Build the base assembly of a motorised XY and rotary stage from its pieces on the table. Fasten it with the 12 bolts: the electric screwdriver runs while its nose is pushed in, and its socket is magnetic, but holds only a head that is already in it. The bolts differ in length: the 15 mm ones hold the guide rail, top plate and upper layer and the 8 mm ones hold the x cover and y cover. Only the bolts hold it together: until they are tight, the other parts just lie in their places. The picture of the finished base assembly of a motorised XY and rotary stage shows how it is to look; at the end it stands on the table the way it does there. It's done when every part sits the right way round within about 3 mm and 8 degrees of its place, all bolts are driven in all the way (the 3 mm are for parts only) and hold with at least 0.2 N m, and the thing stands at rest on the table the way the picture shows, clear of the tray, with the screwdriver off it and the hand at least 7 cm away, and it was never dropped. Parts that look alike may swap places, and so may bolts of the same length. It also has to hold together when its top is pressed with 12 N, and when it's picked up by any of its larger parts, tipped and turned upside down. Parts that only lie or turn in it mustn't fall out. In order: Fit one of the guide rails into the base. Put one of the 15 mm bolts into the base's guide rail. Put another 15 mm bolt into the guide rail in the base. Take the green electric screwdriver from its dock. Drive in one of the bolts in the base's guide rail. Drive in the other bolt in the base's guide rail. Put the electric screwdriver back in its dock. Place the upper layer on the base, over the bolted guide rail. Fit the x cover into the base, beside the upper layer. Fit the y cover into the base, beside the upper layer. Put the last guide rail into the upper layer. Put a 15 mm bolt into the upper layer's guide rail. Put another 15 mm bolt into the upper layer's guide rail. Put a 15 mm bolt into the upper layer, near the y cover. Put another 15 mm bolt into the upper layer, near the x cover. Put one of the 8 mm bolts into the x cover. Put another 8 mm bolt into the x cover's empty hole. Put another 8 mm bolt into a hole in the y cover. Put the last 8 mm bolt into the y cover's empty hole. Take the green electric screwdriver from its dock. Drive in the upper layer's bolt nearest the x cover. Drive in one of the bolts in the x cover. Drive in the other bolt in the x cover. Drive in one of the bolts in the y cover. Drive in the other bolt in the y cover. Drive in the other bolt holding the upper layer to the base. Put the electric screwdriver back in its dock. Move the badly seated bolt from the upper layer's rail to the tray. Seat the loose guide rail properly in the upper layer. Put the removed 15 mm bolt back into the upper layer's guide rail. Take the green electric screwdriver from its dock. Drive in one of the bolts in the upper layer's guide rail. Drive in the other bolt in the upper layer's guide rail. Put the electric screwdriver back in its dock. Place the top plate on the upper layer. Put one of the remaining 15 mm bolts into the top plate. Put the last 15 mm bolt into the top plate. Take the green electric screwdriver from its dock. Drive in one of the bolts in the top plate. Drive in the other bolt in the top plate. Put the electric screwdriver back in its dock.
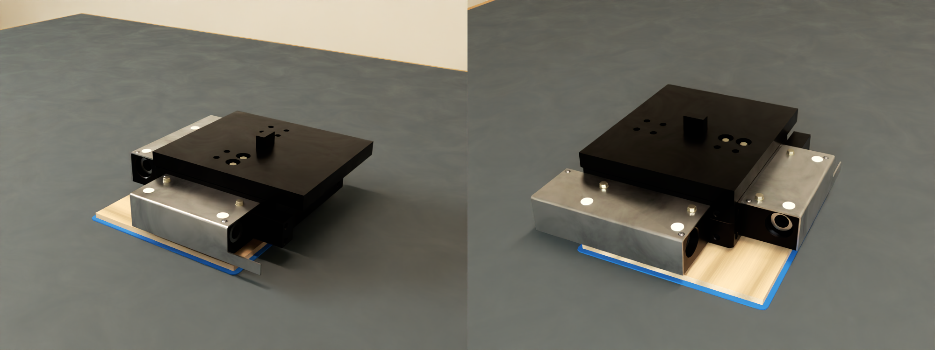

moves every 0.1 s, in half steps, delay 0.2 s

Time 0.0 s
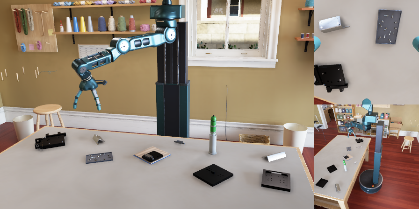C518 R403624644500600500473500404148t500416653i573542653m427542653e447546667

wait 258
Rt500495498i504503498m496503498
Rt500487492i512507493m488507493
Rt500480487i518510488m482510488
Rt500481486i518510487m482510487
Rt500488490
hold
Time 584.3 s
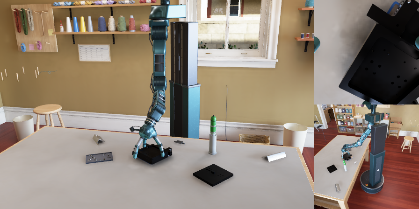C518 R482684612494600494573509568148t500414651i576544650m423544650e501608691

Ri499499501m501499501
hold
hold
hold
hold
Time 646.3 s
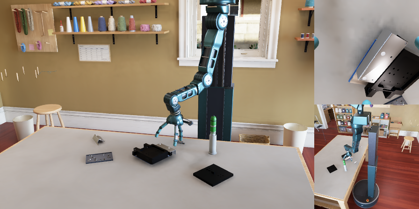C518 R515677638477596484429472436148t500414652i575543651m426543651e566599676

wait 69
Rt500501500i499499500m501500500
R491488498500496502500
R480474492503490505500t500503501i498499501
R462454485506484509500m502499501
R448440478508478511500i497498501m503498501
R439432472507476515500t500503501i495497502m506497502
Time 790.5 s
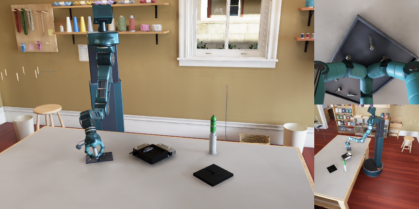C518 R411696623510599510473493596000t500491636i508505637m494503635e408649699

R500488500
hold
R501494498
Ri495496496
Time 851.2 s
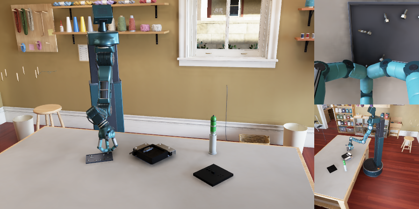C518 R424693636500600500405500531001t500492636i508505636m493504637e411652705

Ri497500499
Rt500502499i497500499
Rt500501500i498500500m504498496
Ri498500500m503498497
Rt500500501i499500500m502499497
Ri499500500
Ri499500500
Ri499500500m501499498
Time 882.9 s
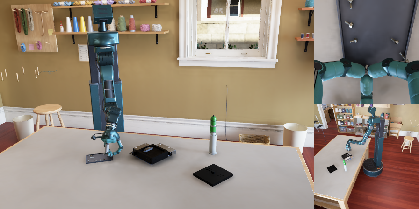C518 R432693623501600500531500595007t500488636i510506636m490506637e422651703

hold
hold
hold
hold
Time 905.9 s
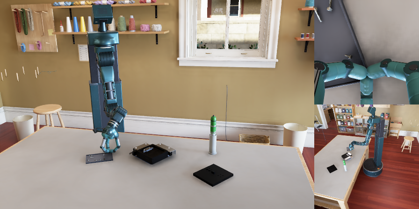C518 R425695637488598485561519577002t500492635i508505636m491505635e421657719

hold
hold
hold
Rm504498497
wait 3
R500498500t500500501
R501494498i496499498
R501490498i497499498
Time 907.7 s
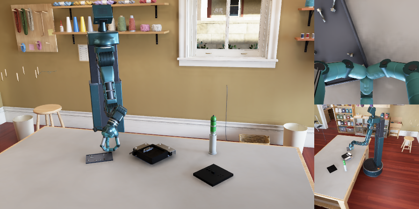C518 R425693636488598485561519577001t500491636i507504636m493504635e421657719

R498496499501502498500t500502499i496499498
R493486496501506496500m504498497
R484482491504514493500i497499498
R473488487508522488500
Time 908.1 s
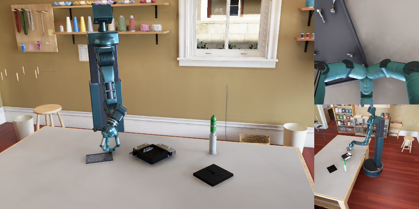C518 R425693636489598485562519577000t500491636i507504636m493504635e421657719

R466494482509528484500
R460498481512530483500
R460498481512530483500i497499499
R460498481512532483500
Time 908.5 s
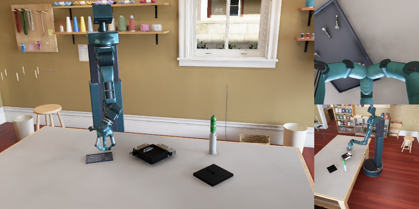C518 R420691634496600492574509566000t500491636i507504636m493504635e420655712

R460498481510532482500
R458498480511532480500i496498497
R460498481513530481500
R459498483512530483500
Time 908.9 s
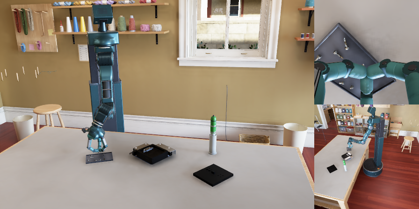C518 R412690630508600500587493548000t500491636i507504636m493504635e417651703

R461500483509530484500
R465504486509526486500m504497497
R472510489508518490500t500502499
R480520491504510495500
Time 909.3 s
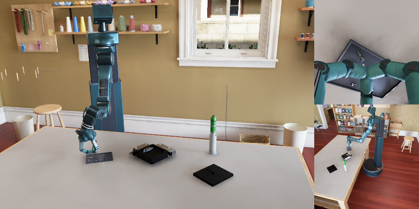C518 R404690627521598504594479528000t500491636i507504636m493504635e412646694

R489524494501506498500
R492518498
R496514501500500500500t500502500m504497497
R497514501m504497497
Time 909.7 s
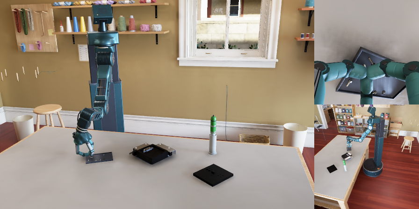C518 R400693625525597505595474520000t500492636i507504635m493504635e408644690

R498514499m504497497
R498512499m504497497
R499512502i496498499
R501508503
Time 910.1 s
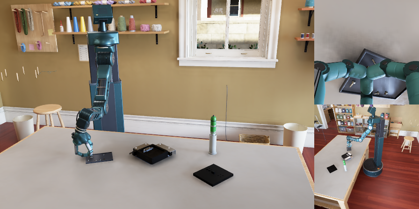C518 R399694625525597504595475520001t500491637i507504635m493504635e408643690

R501504503501500503500t500503498
R500498500499500510500t500504496m503498499
R498494499498500514500
R500496500495498515500i496498498
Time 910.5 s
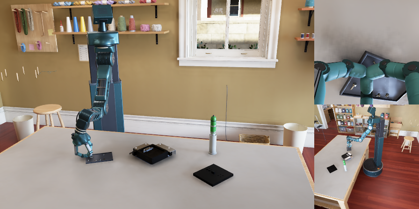C518 R398694625524597505595475520000t500491638i507504635m493504634e408644690

R498498499496500518500t500504497
R496498499496500518500
R496496499496500518500
R496498499496500518500
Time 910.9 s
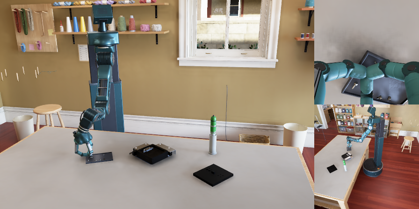C518 R398694625512599503597487521000t500492636i506504636m493504635e410645692

R500500500501500496500
R502502501
hold
hold
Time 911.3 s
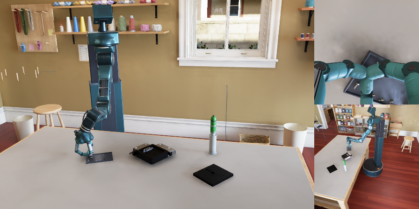C518 R397693624509600502597491521000t500492636i506504636m493504635e412645692

hold
hold
hold
hold
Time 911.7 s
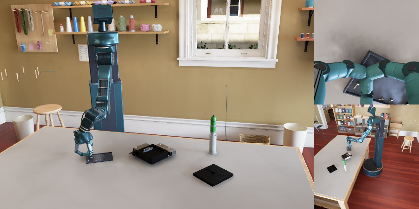C518 R397693624510600502597490521000t500492636i506504636m493504635e411645692

R498500499
R496500499
R496498499
R496498499
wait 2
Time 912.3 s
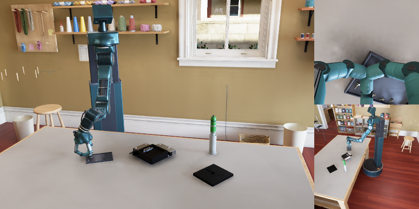C518 R397693624510600502597490521000t500492636i506504636m493504635e411645692

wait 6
Rt500500499i500500499m500500499
Rt500495500i505503500m496502501
Rt500493500i506504501m494503502
hold
Rm497502501
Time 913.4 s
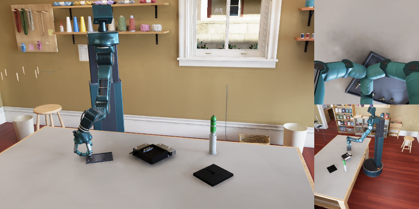C518 R396693624510600502597490521004t500489636i509505635m491505635e411645692

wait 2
Rt500499500i502501500m498501500
R500498500
R502494501t500496500i504502500m496502500
R510492501t500492500i507504500m493504500
R516494503
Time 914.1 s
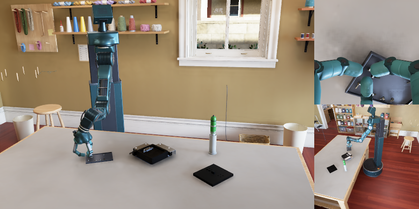C518 R396693624510600502597490521014t500484636i514508637m486508637e411645692

Rt500496500m496502500
hold
R500500500
hold
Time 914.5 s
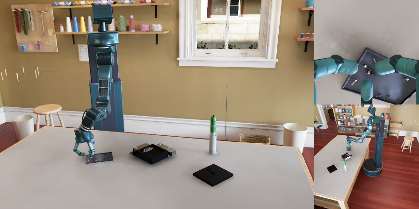C518 R399692625510600502597490521029t500477636i520511637m480511637e412645692

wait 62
R500496500500496500500
R501488498499490502500t500501500i499500500m501500500
R503488499497482501500
R505492497497474501500
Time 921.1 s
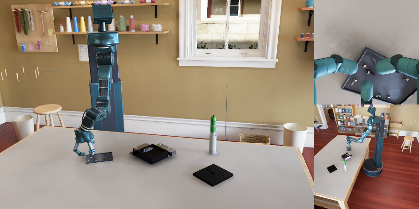C518 R399692625510600502597490522030t500477636i520512637m480512637e412645692

R505494497497468503500t500501499i498499499m502499499
R505494497497464503500t500503498i495497497m505497497
R507494498497462503500t500506497i493496495m508496495
R505494497497462503500t500508496i490494494m510494494
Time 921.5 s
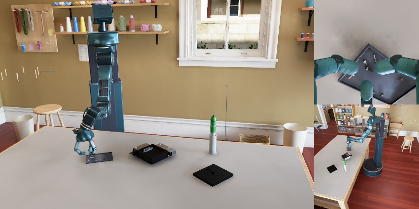C518 R399690624508600502592492538028t500478636i520511636m481511637e412646694

R507496498497464503500t500506498i493496497m507496497
R505494497496464505500t500496503i504502504m496502504
R505494497496464505500t500495504
R507494498497462503500t500497503i505503504
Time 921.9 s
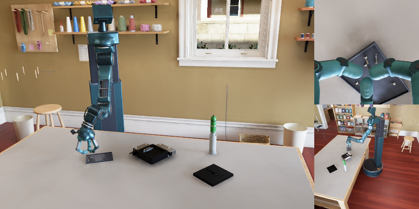C518 R400689623505600502579495561008t500485632i510506631m490506631e412648697

R505498497497464503500i502501502
R505504497499468504500
R503514497499474502500
R503526499500484500500
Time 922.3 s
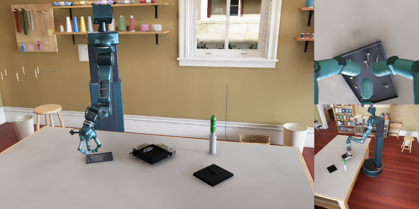C518 R402688623501600500560499580020t500481636i516509636m484509636e412650700

R500526500498492499500
hold
hold
hold
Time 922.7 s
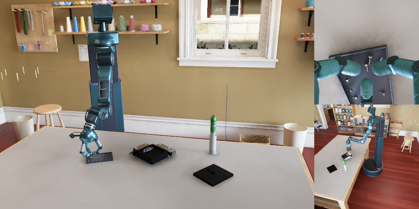C518 R402692622500600500549500587020t500482636i516509637m484509636e412651702

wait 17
R500502500t500505500i496498500m504498500
R500506500
R500512500t500501500i499500500m501500500
R500514500t500502499i497498498m503498499
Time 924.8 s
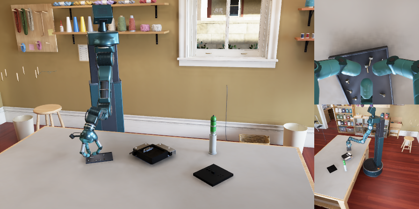C518 R402692622500600499549500587018t500483636i515509637m485509636e412651702

R500514500i497498498
R500514500m503498498
R500510500t500501499i498499499
Rt500499501i501501501m499501501
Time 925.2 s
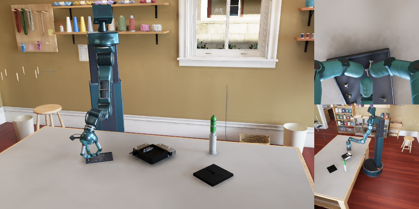C518 R402695622500600500549500587010t500486636i512507635m488507635e412651702

R502500501t500499501i501500501m499501501
R503500499t500501500i499499500m501499500
R505500497i498499499
R504500495m502499499
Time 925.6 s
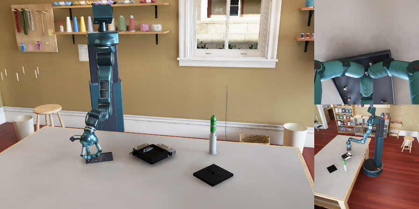C518 R402696622500600499549500587009t500486636i511506635m489507635e412651703

R504500495t500501500
R504500495i499499500m501499500
R505500497t500501500
Rm501499500
